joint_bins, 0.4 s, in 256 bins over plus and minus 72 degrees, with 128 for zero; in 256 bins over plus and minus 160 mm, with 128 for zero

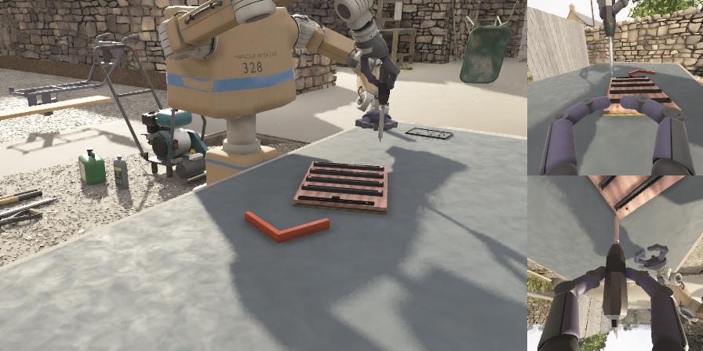R joints 112 12 -88 71 -66 23 -5, 493 -1 1020, 14 54 -83, -97 25 1, 22, tips 0 -19 145, 0 20 145. L joints 60 56 -110 103 33 23 151, 422 132 870, 43 -90 0, -90 -43 0, 12, tips 0 15 130, 0 -14 130. Torso joints 416. Base. Camera 1011 -1168 1196, -58 74 -33, 79 62 0

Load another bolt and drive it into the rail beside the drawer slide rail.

125 144 126 129 127 123 127 14 128 128 128 128 128 128 128 128 128 128 128 128 128 25 128 128 128 128 128 128 128 128 128 128
